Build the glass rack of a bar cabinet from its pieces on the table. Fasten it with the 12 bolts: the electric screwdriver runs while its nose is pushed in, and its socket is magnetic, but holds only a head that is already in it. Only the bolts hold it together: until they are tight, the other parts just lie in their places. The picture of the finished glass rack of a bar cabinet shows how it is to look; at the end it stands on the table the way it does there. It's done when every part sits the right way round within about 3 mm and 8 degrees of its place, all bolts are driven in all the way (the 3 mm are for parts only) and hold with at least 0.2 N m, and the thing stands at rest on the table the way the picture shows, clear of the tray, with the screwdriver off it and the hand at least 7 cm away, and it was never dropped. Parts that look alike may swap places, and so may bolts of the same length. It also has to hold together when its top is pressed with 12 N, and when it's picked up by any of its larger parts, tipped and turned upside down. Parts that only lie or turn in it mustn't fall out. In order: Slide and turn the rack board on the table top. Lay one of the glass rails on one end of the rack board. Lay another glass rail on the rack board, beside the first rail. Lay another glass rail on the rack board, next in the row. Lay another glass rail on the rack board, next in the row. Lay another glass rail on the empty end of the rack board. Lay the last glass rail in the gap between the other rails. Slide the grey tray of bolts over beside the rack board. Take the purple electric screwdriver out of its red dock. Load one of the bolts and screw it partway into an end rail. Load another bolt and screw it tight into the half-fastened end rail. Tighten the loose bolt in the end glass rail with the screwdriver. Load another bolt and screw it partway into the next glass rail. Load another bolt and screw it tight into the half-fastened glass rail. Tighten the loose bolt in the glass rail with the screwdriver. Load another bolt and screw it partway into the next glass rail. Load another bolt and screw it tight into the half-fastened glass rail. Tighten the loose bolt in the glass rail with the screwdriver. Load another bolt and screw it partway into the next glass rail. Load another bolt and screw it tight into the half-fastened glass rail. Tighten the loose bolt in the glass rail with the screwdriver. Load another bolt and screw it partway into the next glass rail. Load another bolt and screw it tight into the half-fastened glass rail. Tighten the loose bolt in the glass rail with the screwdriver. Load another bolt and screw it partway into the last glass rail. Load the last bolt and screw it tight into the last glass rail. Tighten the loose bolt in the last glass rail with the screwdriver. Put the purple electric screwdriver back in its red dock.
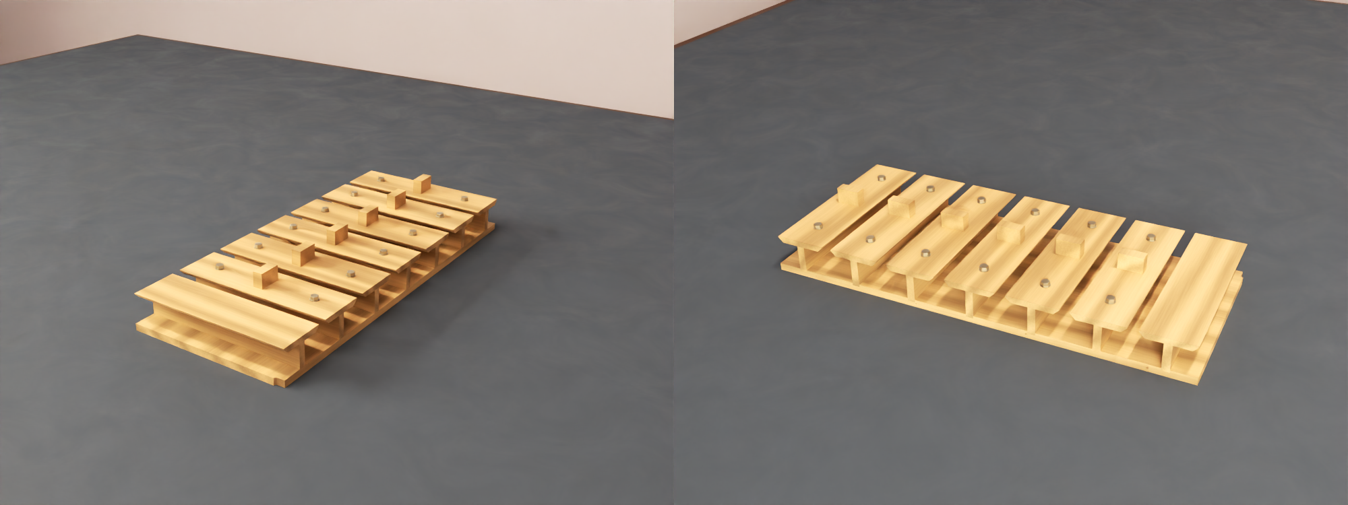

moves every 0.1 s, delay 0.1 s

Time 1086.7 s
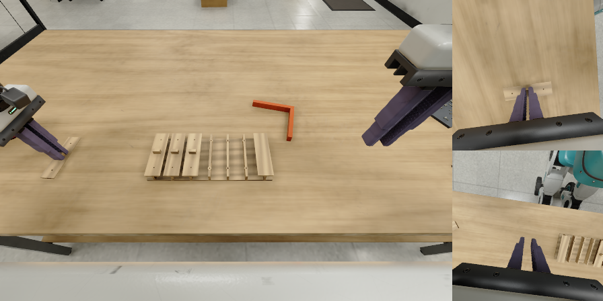C555 R567566300501600500400501501018e625527264 L389603317498600502495502400007e363538246

Le501505500
hold
hold
hold
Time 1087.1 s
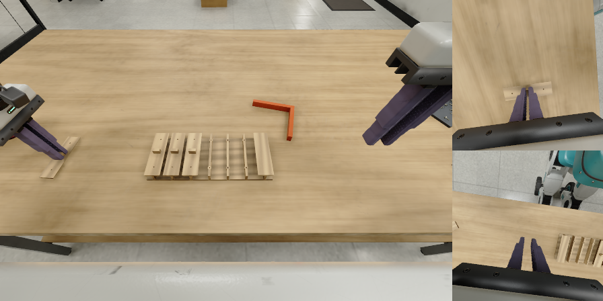C555 R567566300501600500400501501018e625526264 L389603317498600502495502400007e363539246

hold
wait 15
L500497500
L500492500
L500484500
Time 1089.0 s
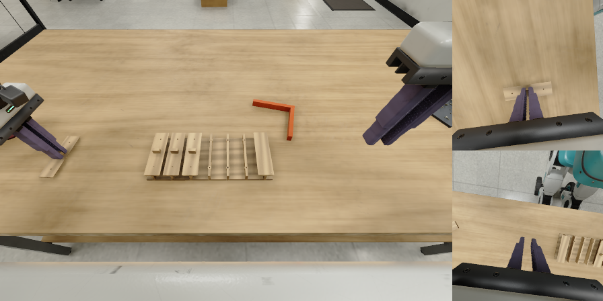C555 R567566300501600500400501501018e625526264 L389602317498600502495502400007e363539246

L502476500
L509472500
L517472500
L528478500
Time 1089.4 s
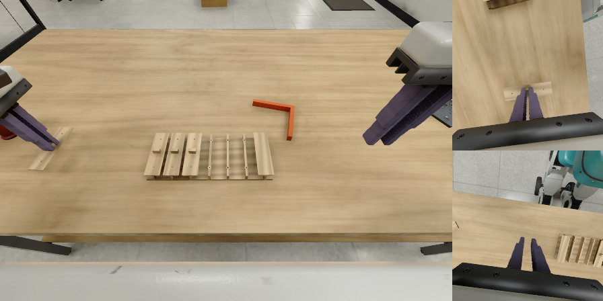C555 R567566300501600500400501501018e625526264 L391591317498600502495502400007e364538247

L538485499499499500500
L545492499
L549497500
L550500500500499499500
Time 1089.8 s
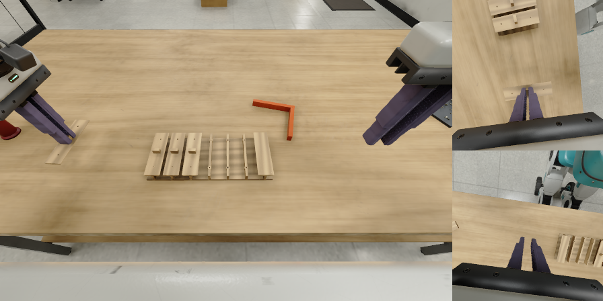C555 R567566300501600500400501501018e625526264 L411585317497600502496501400007e368539259

L551501500e516502529
L551500499e518495530
L552499499500499500500e520492531
L552499498e523489530
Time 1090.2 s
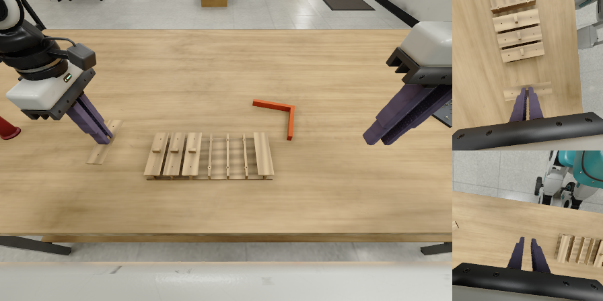C555 R567566300501600500400501501018e625526264 L431585316497600502497501400007e374539269

L552499497500499499500
L552499498e528490530
L551500500e531486529
L550497501500499499500
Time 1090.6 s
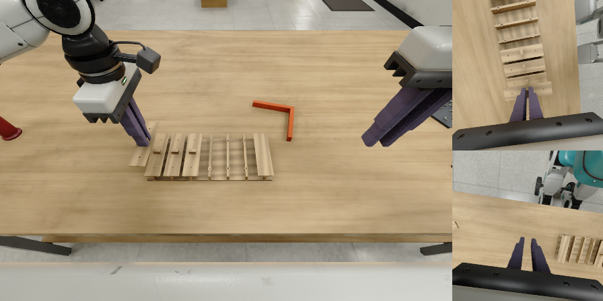C555 R567566300501600500400501501018e626526263 L454585315497600502498502400007e386535283

L549498500500499499500
L549500499
L550499499500499500500e541495521
L546501500
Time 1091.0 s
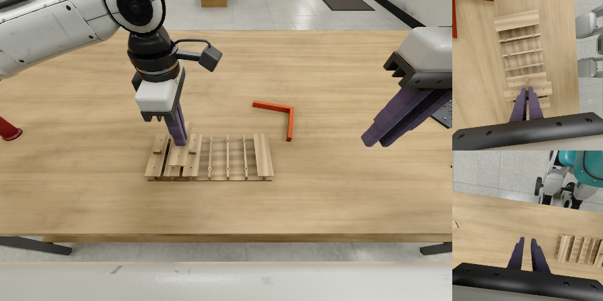C555 R567567300501600500400501501018e626526263 L476585315497600501499501400007e402533294

L541504500
L531507500
L521510500501499499500
L511510500
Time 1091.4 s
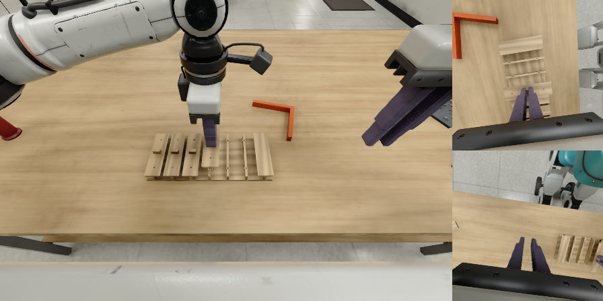C555 R567567300501600500400501501018e625526263 L491587315497600501500501400007e418532300

L504508500500500499500
hold
L499501500
hold
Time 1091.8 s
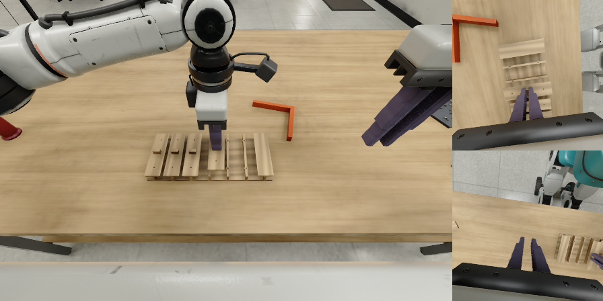C555 R567567300501600500400501501018e625526263 L493590315498600501501501400007e420534301

hold
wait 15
L498502500
L496505500
L492510500
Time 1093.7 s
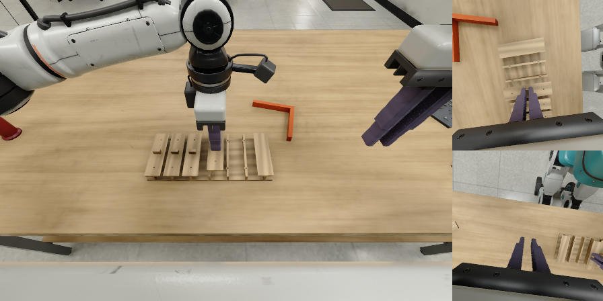C555 R567567300501600500400501501018e625526263 L493591315498600501501501400007e420534301

L490513500
L492512500
L496510500
L498507500
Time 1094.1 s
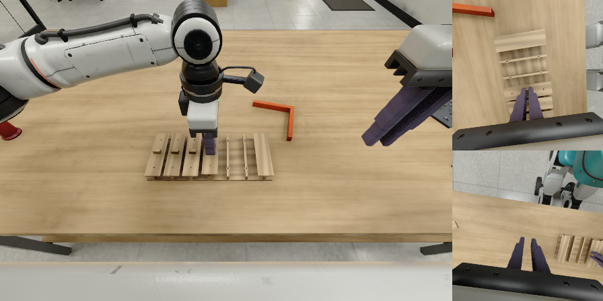C555 R567566300501600500400501501018e626526263 L489596315498600501501501400007e416537300

L499504500
hold
hold
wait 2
Le502512500
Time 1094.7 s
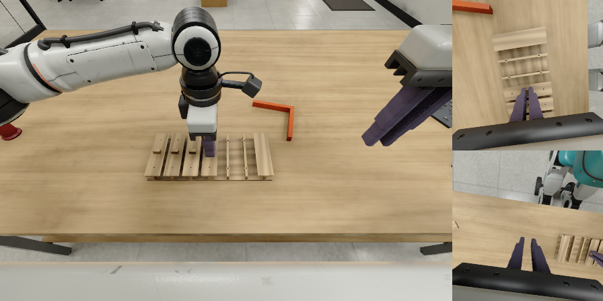C555 R567567300501600500400501501018e625526263 L489597315498600501501501400007e416538299

hold
hold
hold
hold
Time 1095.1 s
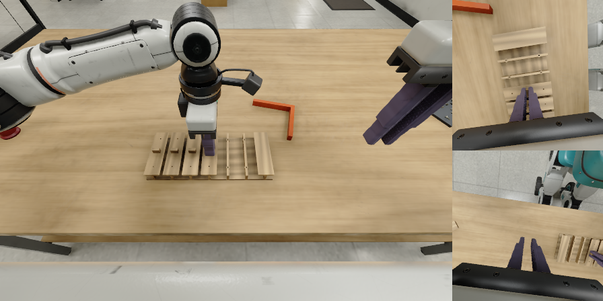C555 R567565300501600500400501501018e625526264 L489596315498600501501501400007e416540299

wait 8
L500500500500500500514
hold
hold
hold
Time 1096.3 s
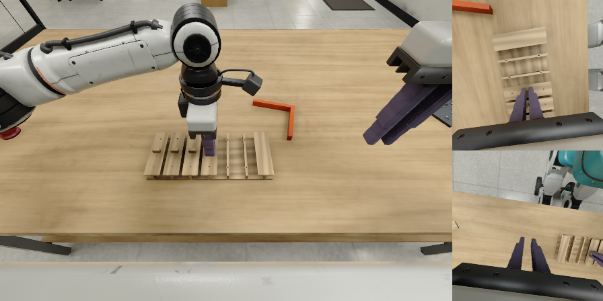C555 R567566300501600500400501501018e625526264 L489596315498600501501501400021e416540299

hold
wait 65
R502500500500501500500 L500499500
R506501501500504500500e503497495 L500496500
R513503503500509500503 L500491500
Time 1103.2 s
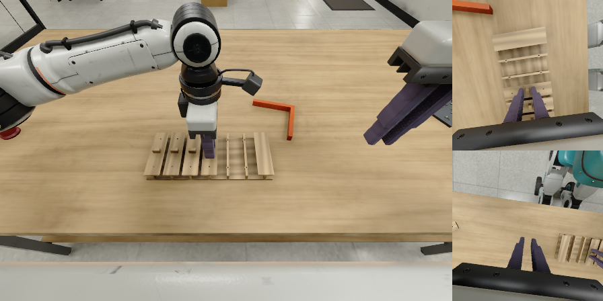C555 R568567300501600500400501504018e626527263 L489596315498600501501501400021e416540299

R522505504500517500500 L499482500
R531506505500524500506 L497475500
R538506506500530500500 L489470498e491476498
R542508506500533500508 L479470495e480469493
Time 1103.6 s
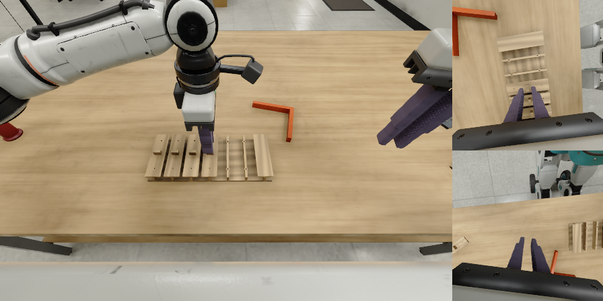C555 R581571302501600500407501537024e631529253 L487588315498600501501501400021e414535299

R543508506500534500500 L467474491
R544508506500535499503 L458479488e462485481
R544508506500535499500 L454483486
R544509504500535500500 L452486485e459491473
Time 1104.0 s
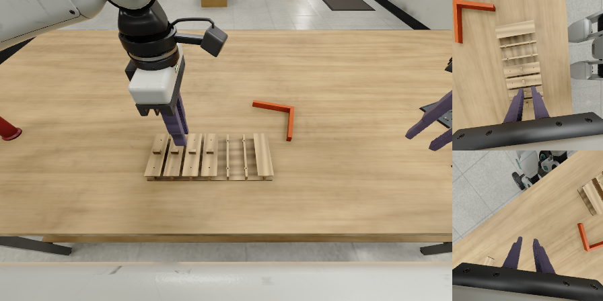C555 R598572304501600499434501575029e633530245 L472577311499600502501502400021e403526294

R545508505500535499500 L451487487e458486467
R545508506500534499503 L450487488
R544509507500534499500 L450485489
R544509507501535499500 L452485490
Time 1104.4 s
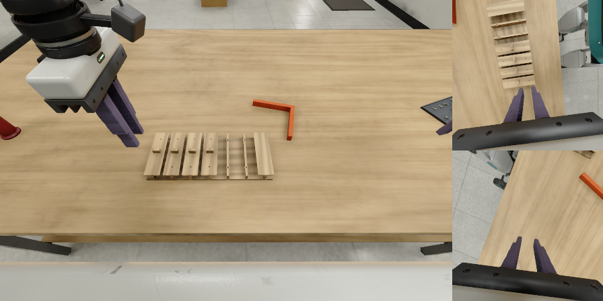C555 R619576306499600498487502599032e635532237 L448570305499600502501502400021e381522276

R544508506501535499500 L457487490
R544508506500535499500 L464490490
R544509507500534499500 L475493493
R544509508500534499500e499497505 L485496496
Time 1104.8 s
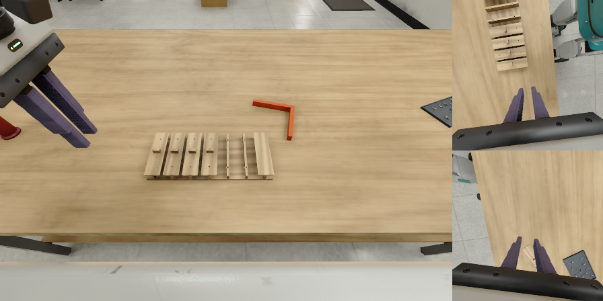C555 R636579307499600498534502594032e635532236 L434565301499600502501502400021e373523266

R544508507501535499500 L493499498
R543509506501533499500
R538512505500529499500
R531514505500524499500
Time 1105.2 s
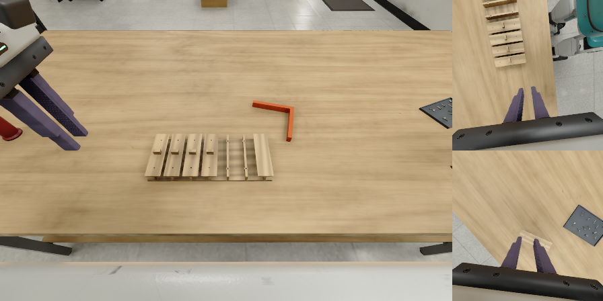C555 R654584309498600499576502565032e635533240 L431566300498600501501501400021e371524263

R521516504501517499500
R512516503501510499500
R505513503
R501508502
